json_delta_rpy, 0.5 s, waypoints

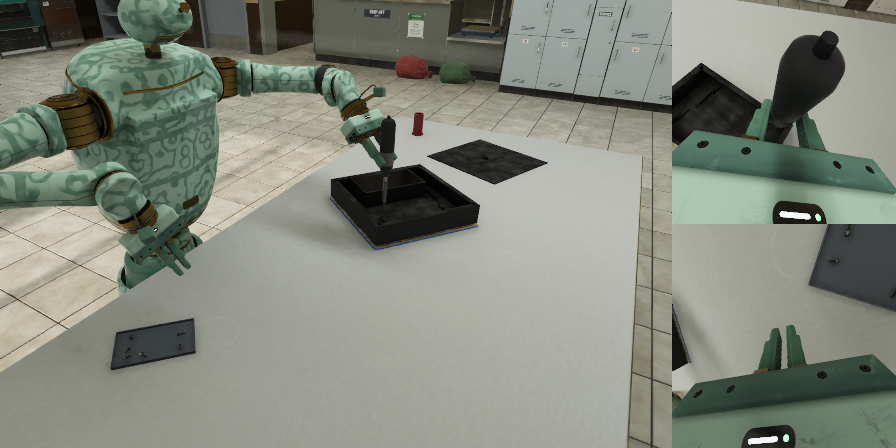R 425 -285 857, 28 30 -91, -24 -90 -37, 9. L 674 162 985, 72 -18 -67, -25 -97 0, 35. Base. Camera 1088 -805 1407, -43 75 -50, 87 50 0

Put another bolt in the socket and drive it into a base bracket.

{"right": {"position": {"x": -16.6, "y": -104.8, "z": -27.1}, "rotation": {"roll": -9.2, "pitch": 25.7, "yaw": -23.0}, "grip": 0.09}, "left": {"position": {"x": 22.5, "y": 18.8, "z": -52.4}, "rotation": {"roll": -0.2, "pitch": -0.3, "yaw": 0.2}, "grip": 0.23}}
